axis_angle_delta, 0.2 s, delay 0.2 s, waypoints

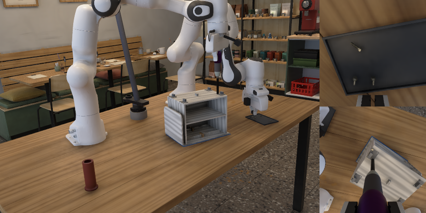R 497 86 1129, 1 0 -100, 26 -96 0, 36. L 536 353 803, -1 0 -100, 87 -50 0, 5. Camera 1324 -1063 1343, -70 65 -30, 69 72 -6

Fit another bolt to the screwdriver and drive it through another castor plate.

right position: 0.0 0.0 0.8; rotation: 0.51 -0.64 -0.57 0.3; gripper: 2.7
left position: 0.0 0.0 -1.2; rotation: -0.88 0.46 0.06 12.3; gripper: 0.7
